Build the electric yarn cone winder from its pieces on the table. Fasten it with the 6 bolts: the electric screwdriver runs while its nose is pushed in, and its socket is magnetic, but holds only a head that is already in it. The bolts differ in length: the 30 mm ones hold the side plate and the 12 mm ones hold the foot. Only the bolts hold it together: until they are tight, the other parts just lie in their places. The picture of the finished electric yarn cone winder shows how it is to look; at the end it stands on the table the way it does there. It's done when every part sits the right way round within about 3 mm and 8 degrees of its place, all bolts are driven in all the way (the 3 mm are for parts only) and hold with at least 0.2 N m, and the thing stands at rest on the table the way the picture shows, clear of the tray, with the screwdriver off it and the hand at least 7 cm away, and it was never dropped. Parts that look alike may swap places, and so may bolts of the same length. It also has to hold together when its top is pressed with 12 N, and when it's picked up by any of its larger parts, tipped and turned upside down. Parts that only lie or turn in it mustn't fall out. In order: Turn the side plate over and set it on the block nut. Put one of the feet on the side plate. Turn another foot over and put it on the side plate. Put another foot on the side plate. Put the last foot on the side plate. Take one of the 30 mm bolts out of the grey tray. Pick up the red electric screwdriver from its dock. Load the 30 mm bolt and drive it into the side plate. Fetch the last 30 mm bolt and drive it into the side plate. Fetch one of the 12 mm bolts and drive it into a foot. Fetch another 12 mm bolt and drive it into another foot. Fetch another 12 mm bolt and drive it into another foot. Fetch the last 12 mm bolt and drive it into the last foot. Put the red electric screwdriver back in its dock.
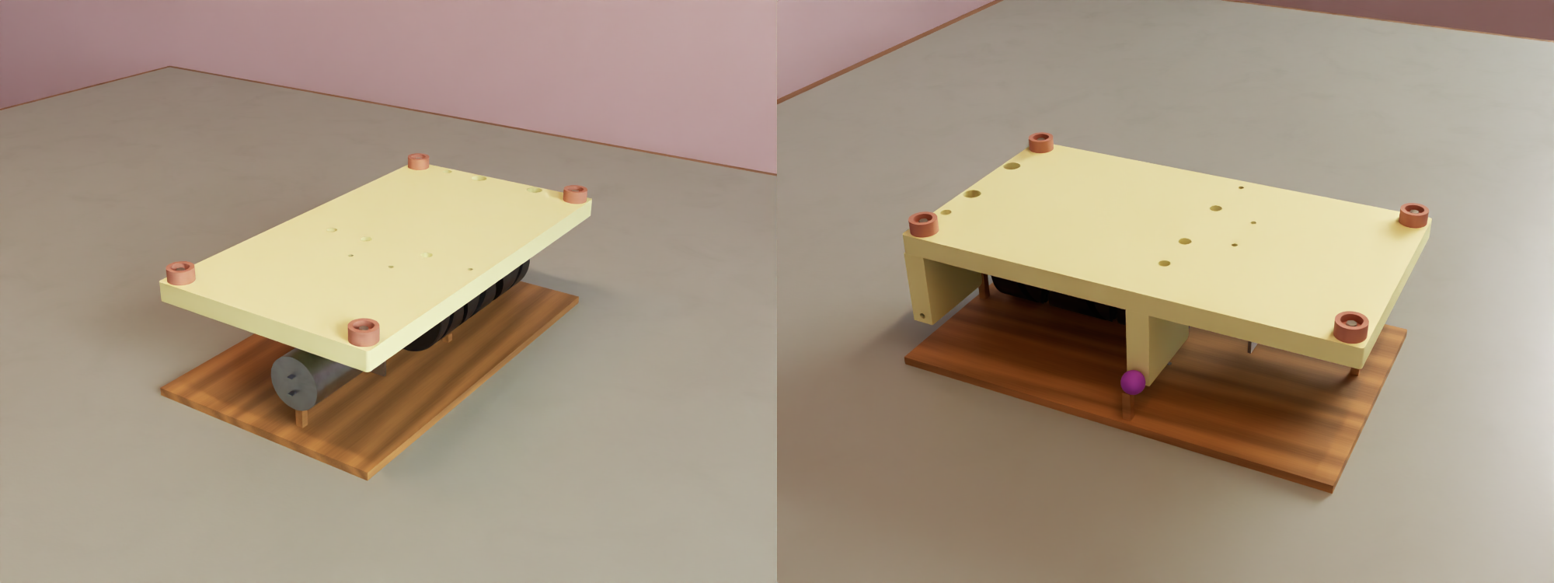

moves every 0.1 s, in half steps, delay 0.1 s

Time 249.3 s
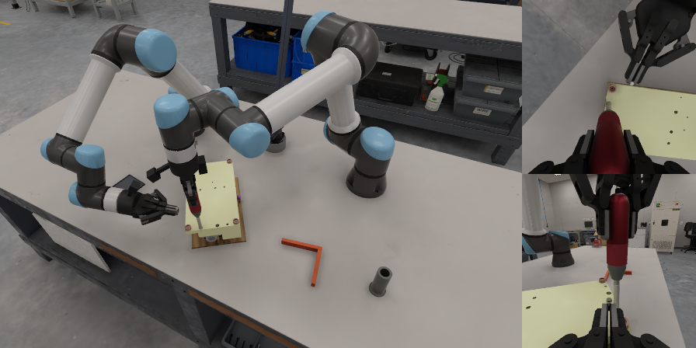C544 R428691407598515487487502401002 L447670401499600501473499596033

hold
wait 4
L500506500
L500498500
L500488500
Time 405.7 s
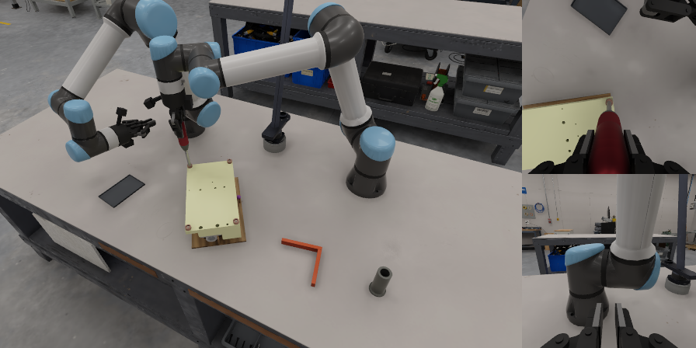C544 R389680509560517578579499439014 L427665472497600501500500600033

L500508500
hold
hold
hold
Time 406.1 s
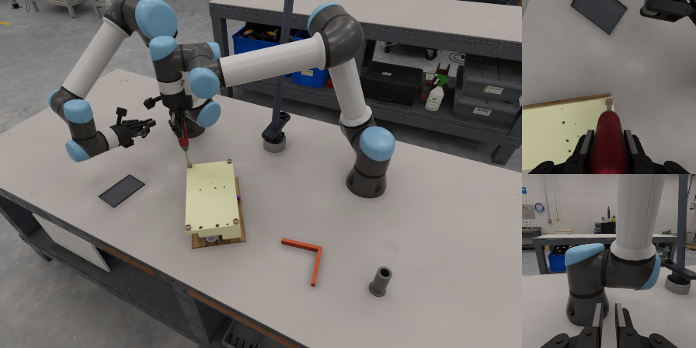C544 R389680509560517578579499439014 L427665472498600501500499600033

L500508500
hold
L502508499
hold
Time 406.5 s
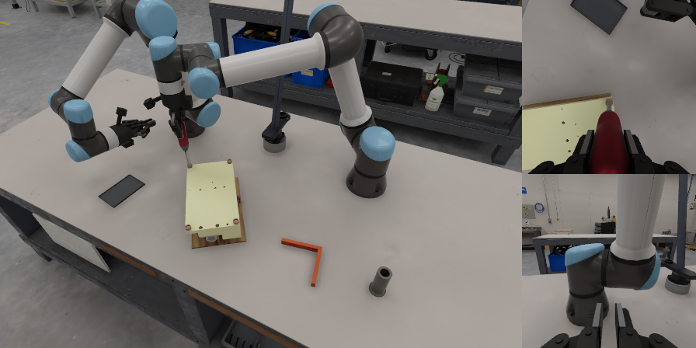C544 R389680509560517578579499439014 L427665472498600501500499600033

hold
hold
L500508500
hold
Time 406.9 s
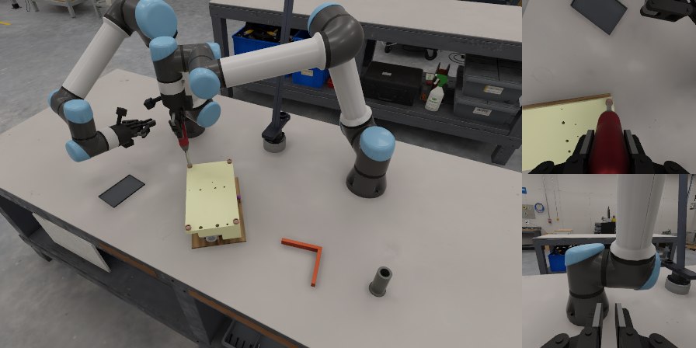C544 R389680509560517578579499439014 L427665472497600501500499600033

hold
L501508497
hold
hold
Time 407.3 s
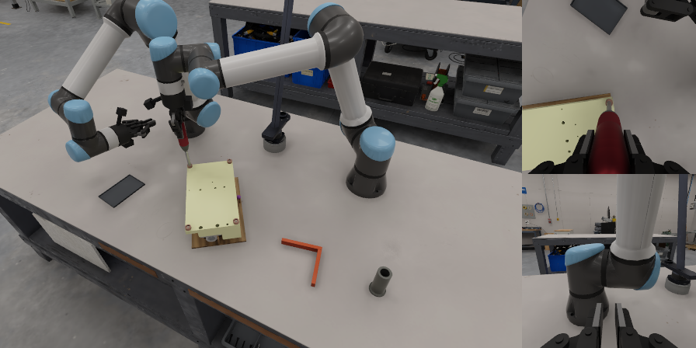C544 R389680509560517578579499439014 L427665472498600501500499600033

hold
hold
hold
hold
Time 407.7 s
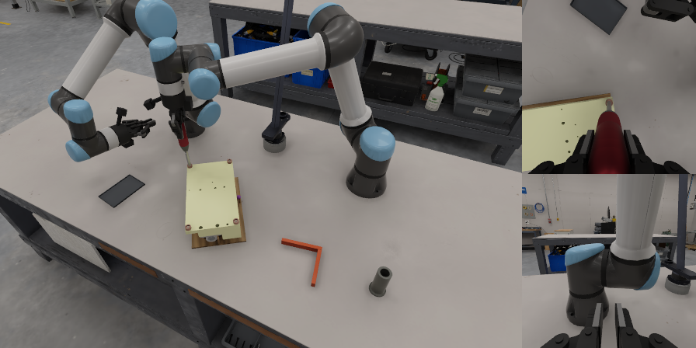C544 R389680509560517578579499439014 L427665472498600501500499600033

hold
hold
hold
hold
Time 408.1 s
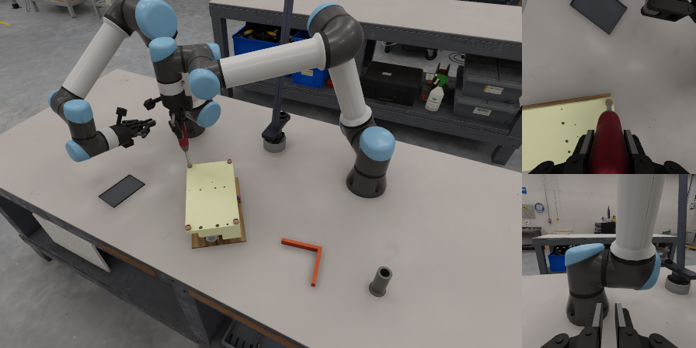C544 R389680509560517578579499439014 L427665472498600501500499600033

hold
L499508498
hold
L501508497
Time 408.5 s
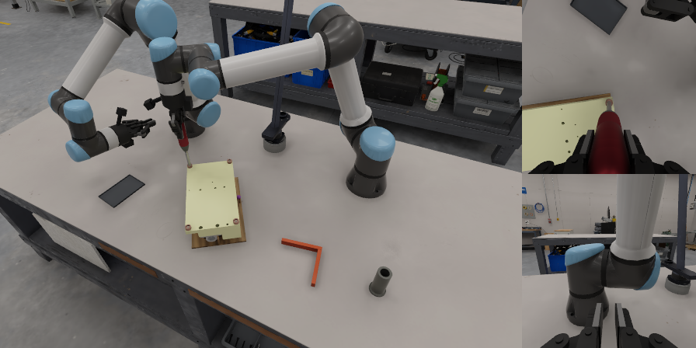C544 R389680509560517578579499439014 L427665472498600501500499600033

hold
hold
hold
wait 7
L502498499
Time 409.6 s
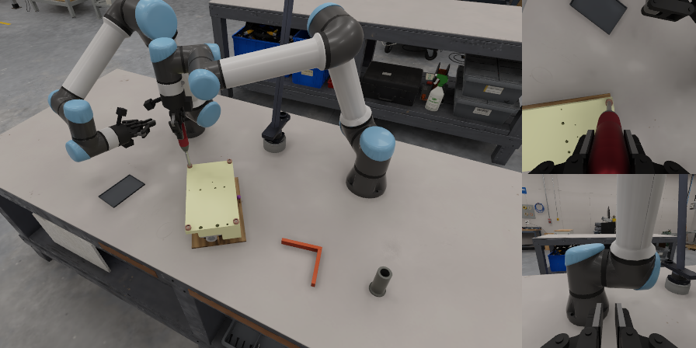C544 R389680509560517578579499439014 L427666472498600502500498600033

L504484498
L512476494
L523472484
L543476469
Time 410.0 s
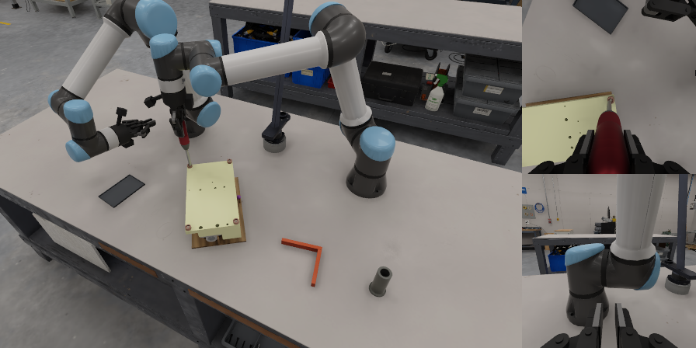C544 R389680509560517578579499439014 L429662470498600501500499600033

L567484452
L581488440
L584492436
L583494434
